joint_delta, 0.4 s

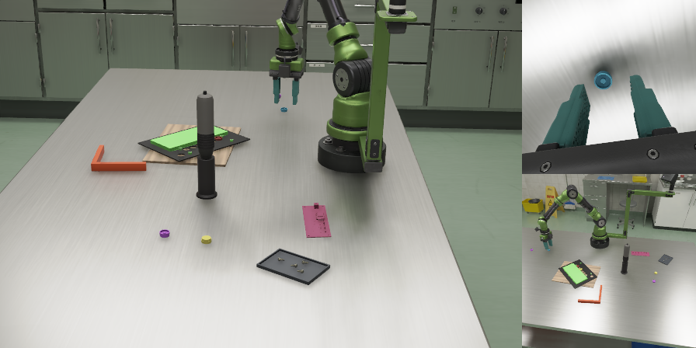R joints 57 34 -12 103 -4 52 -168, 171 -392 39, 0 0 -100, -99 16 0, 44. Camera 156 1829 712, 4 -92 -38, -100 -4 1

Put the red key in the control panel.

R499525507497512474512497
